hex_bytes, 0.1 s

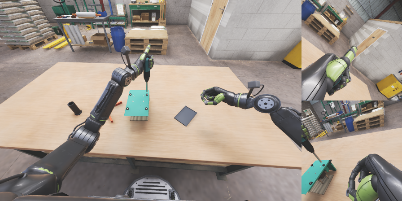R 248 380 359, -82 57 3, 4 0 100, 0, tips 18 39 106, 20 50 107, 7 44 67, -10 42 59, -22 41 54. L 39 253 523, 96 8 28, 28 1 -96, 0, tips 65 -96 79, 23 -33 66, 5 -31 69, -11 -30 68, -28 -45 78. Base. Head 2 47. Camera 1369, 0 73 68, 100 0 0

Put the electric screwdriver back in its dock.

7A77E171E7CF78782FFFF8008008008008008008008008008008008008008008008187FE800800800800FFF800800800800800800800800800800800800800800800800800800800800
